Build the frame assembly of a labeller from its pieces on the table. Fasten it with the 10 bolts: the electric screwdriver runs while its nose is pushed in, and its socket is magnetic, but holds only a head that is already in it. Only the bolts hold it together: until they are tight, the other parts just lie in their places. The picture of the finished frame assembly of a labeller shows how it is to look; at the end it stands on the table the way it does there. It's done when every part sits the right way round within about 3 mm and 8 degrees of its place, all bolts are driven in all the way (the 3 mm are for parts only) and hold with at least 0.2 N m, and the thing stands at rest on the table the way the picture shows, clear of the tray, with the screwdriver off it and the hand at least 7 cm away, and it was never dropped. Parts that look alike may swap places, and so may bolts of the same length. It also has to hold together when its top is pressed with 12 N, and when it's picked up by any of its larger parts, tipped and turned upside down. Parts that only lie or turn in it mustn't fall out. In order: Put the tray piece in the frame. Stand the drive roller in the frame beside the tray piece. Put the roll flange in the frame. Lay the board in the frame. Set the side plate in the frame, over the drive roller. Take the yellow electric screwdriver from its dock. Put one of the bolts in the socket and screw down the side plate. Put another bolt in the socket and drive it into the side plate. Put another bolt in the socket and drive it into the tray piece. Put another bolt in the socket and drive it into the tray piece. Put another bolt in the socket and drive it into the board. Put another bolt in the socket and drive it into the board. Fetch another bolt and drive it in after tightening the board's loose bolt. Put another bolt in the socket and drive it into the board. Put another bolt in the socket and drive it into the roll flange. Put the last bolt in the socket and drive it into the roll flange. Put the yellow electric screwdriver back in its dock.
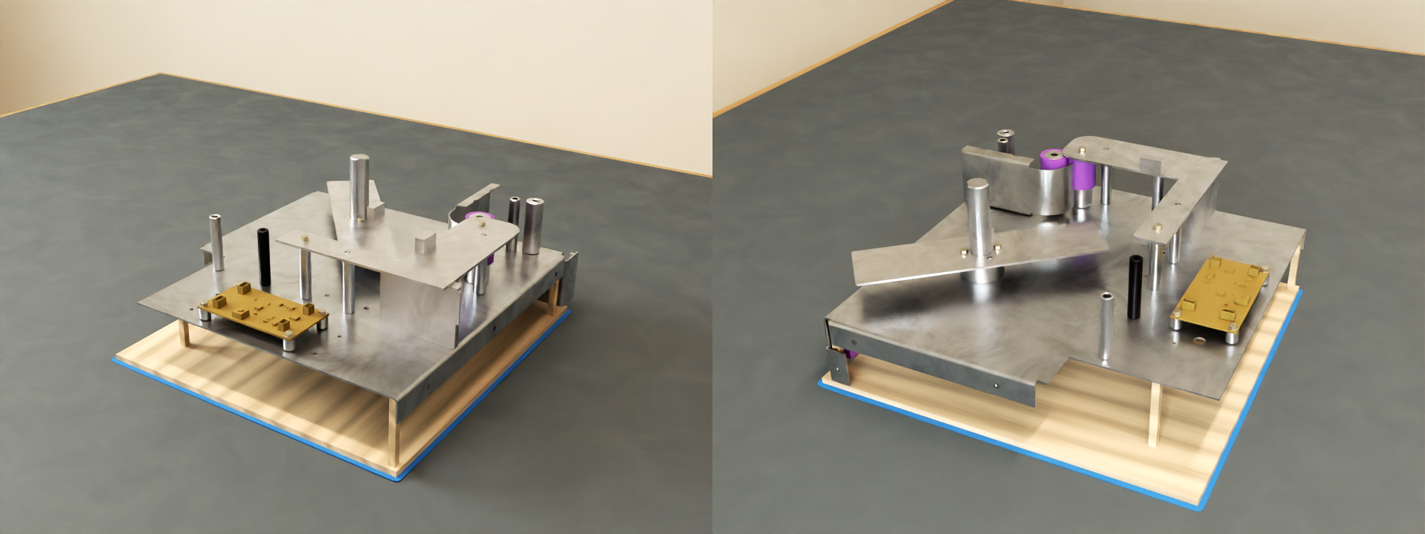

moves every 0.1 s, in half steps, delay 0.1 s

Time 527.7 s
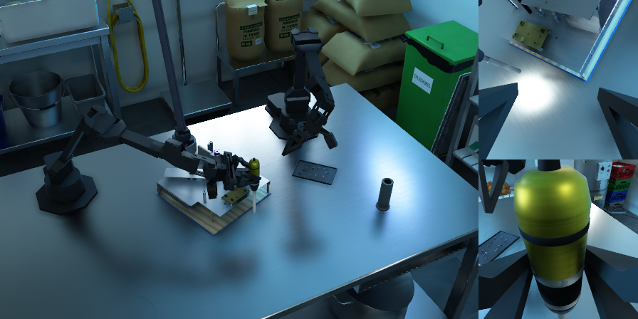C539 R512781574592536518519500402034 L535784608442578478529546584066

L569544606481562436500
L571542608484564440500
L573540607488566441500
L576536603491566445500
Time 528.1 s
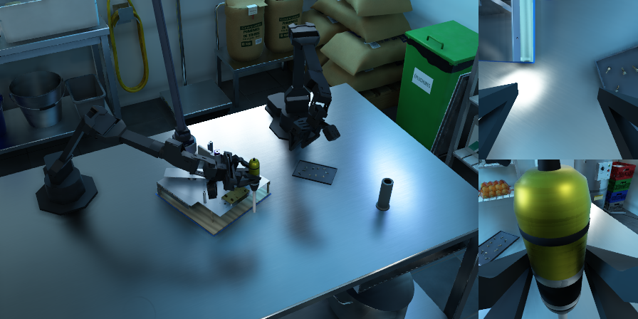C539 R512781574592536518519500402034 L546793625464593488570535562066

L575530597495566446500
L569524584496560454500
L558516567498550462500
L545508547499538472500
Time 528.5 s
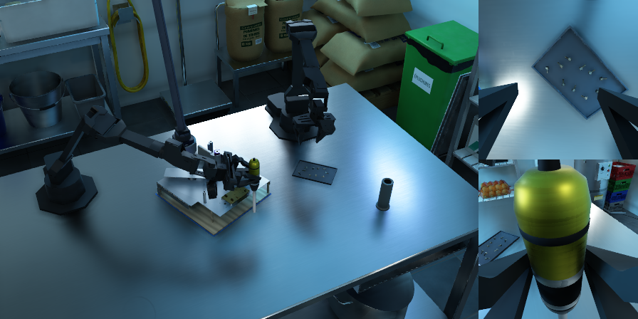C539 R512781574592536518519500402034 L557799639486599496594514532066

L529502529499524482500
hold
L507494503
L504492497496500499500
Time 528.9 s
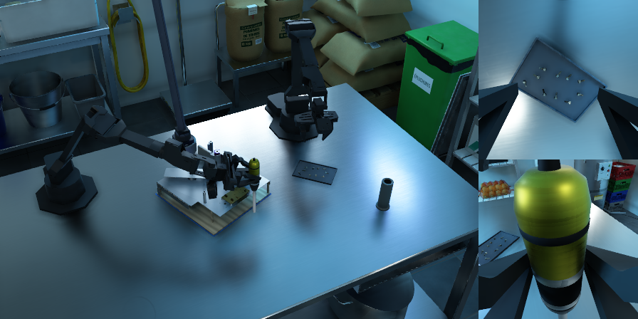C539 R512781574592536518519500402034 L560800643493600499597507522066

L501492496
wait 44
L505496491496494499500
L509502484496482501500
L516512475498468500460
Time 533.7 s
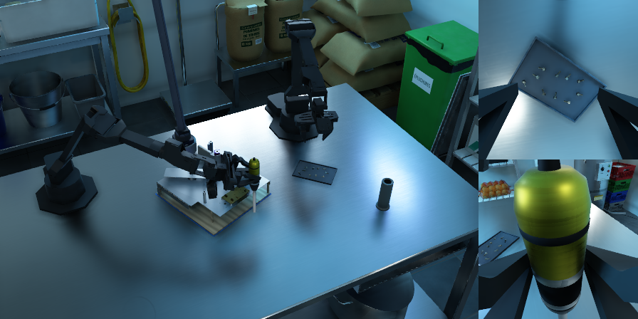C539 R512781574592536518519499402034 L560801643493600498597507524066

L525524469500456500460
L532534462500444500460
L539544457500432500463
L543552456500420500500
